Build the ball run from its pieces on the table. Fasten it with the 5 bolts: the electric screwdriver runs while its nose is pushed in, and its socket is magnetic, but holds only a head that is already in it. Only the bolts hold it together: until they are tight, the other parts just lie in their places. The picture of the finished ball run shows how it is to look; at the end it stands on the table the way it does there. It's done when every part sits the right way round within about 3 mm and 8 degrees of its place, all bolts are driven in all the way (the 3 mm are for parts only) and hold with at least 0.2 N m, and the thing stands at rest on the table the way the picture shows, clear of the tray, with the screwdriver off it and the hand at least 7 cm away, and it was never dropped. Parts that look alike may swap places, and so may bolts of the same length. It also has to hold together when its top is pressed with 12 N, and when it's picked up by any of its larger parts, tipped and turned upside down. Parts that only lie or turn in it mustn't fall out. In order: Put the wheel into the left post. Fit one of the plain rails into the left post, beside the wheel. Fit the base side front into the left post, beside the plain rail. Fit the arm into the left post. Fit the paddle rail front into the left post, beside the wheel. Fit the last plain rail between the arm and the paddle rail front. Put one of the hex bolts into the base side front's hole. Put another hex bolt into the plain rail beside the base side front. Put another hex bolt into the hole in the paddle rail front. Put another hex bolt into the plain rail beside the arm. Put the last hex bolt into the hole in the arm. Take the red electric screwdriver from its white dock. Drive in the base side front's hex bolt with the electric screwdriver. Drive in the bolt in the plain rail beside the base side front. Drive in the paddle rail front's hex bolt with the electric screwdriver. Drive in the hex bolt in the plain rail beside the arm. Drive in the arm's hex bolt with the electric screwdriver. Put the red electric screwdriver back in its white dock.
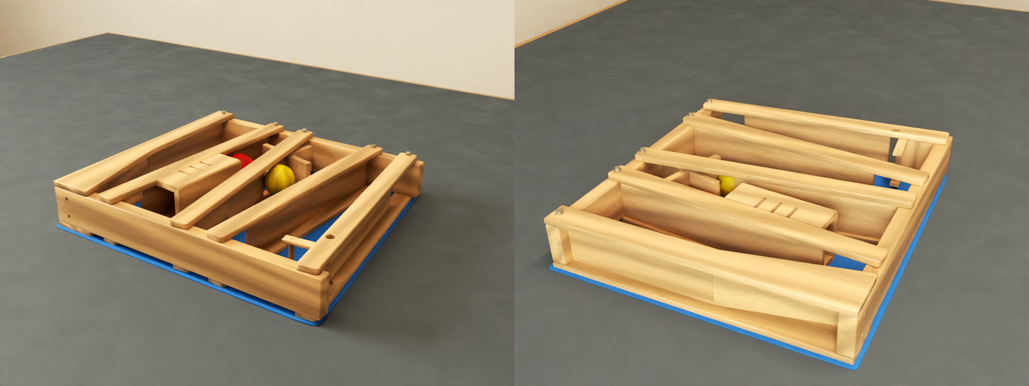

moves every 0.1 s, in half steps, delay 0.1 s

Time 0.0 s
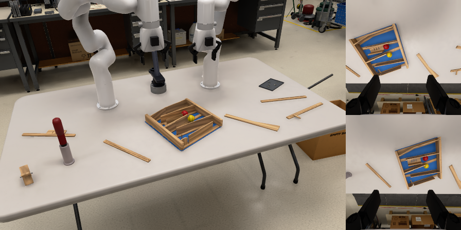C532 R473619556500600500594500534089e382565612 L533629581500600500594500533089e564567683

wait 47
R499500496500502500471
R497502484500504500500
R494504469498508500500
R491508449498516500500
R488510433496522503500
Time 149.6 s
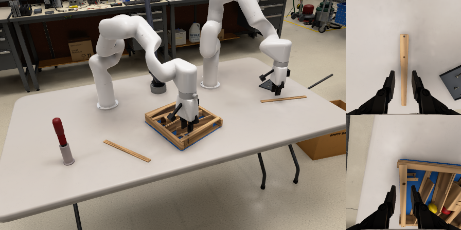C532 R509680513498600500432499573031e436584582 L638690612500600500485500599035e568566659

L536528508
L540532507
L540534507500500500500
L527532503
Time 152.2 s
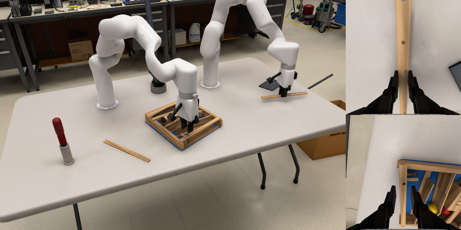C532 R509680513498600500432499573031e436584582 L649694613500600500485500599019e577570656

hold
hold
hold
hold
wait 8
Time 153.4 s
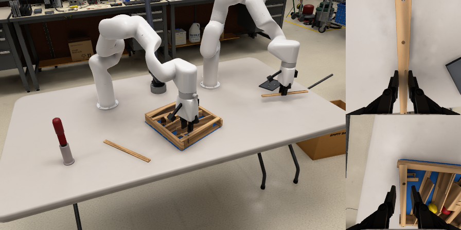C532 R509680513498600500432499573031e436584582 L648692613499600500485500599019e576569657

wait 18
R498496502502498500500 L500496500
R496488503 L500488500
R491472506506492497504 L498472498
R480456514513482494500 L495454497
R468448524522472488500 L486440490499498504500
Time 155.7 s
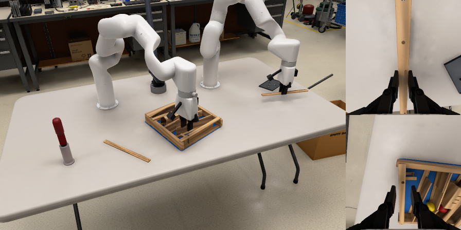C532 R508677514499600502430498571031e435583582 L648690613499600500484500599019e574568657

R458450536531460480500 L470436481498494511500
R454462549535450471500 L453438468497488515500
R453478553534446463500 L437444459496486521500
R456490557532444453500 L424446451495484525500
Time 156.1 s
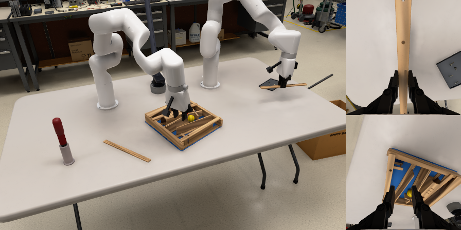C532 R500667520509597521413497550035e425577583 L643677610494600498480501598019e566566660

R461496552528446444500 L417448448495482525500
R470496546521450437500 L418458450495482527500
R478494545515452428500 L417464448495482529500
R487488537506460424500 L418472450495482529500
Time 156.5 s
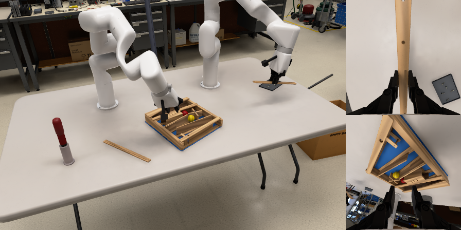C532 R492666531530584546405526515035e416573583 L626667599478597492468500595019e559565661

R489484530497466419500 L413476449495484529500
R492472522488472415500 L409480448496484531500
R494462513482478414500 L407490446498484533500
R497448505474486413500 L405496448500484533500
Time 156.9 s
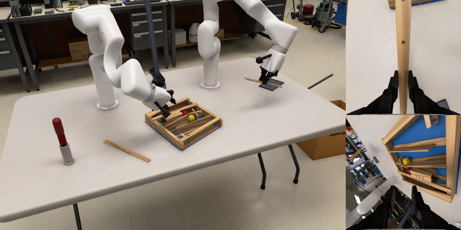C532 R490662538557560557432573491035e409571583 L608661589460591486458495590019e557564661

R495438497466494415500 L406498452500484533500
R492430489458500418500 L404496455500484535500
R488428480453508421500 L403498457500486535500
R488434480452512428500 L401500459500486535500
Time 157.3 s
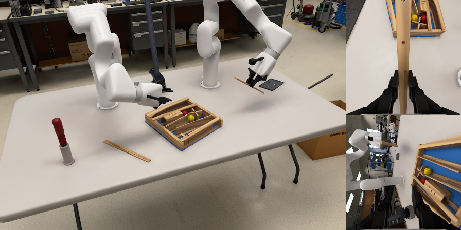C532 R489650538580531551485593467035e404569586 L589660578442579481450484585019e557565660

R493442483456514437500 L401502457500486535500
R508452490465514452500 L400502455503488536500
R524468498476512468500 L401500457505488536500
R538482505484506481500 L401496457505488536500
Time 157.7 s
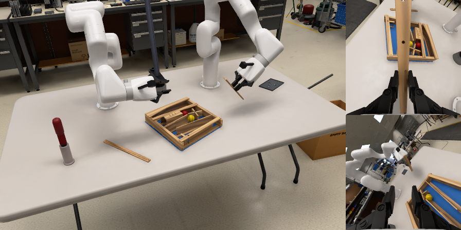C532 R488638534593506537519577439035e401568590 L568660569427564476448471580019e558565657

R540494507 L399494458505488538500
R532500506 L401492461505490540500
R517500505 L404488465505490540500e524508477
R506500501 L404478467506492542500
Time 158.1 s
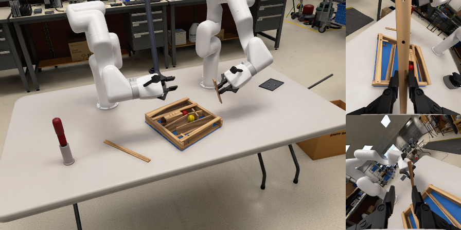C532 R495635535594501534524570433035e402568590 L547658561414543472452454575019e561566653

L405466469508492541500
L404458473508492541500
L412456478507494539500
L425460481506494533500
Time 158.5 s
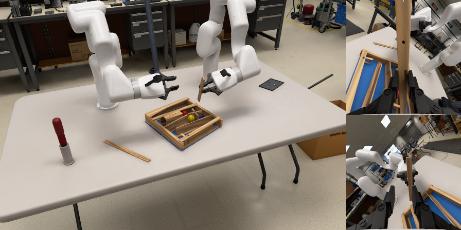C532 R496635536594501534524570433035e403568590 L527652554407519469464438570019e564568649

L431466480505496528500
L444476484503498518500
L455486486
L468492490
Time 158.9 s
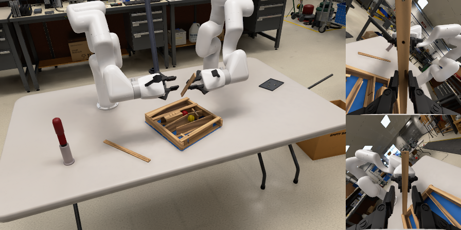C532 R496635536594501534524570433035e403568590 L513645550406501467476429567019e564569646

L480496493
L493500495500498500500
hold
hold
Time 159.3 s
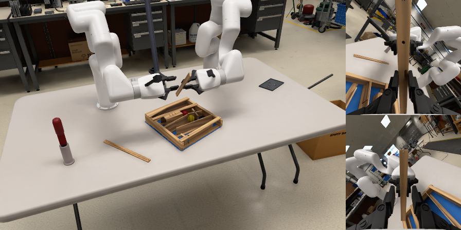C532 R496635536594501534524570433035e403568590 L508643548406501467476429567019e563569645

hold
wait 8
R502500502
R509500504
R520502509502500498500
